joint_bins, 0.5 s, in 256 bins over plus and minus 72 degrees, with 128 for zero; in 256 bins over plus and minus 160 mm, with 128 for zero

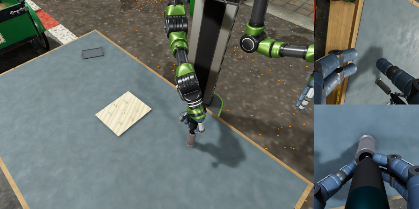R joints -31 37 54 22 -56 144, 632 154 145, 1 1 -100, -50 -87 -1, 22, tips 0 -21 144, 12 16 146, -12 20 146. L joints 68 1 112 70 -86 114, 401 542 257, 54 -8 -84, 82 -15 55, 26, tips 0 22 146, 12 -21 147, -12 -21 147. Torso joints 698. Base. Camera 1194 251 992, -56 -28 -78, -44 90 0

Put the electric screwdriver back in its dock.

128 129 122 129 132 126 14 128 128 128 128 128 128 128 128 128 128 128 128 128 128 128 52 128 128 128 128 128 128 128 128 128 128 128 128 128
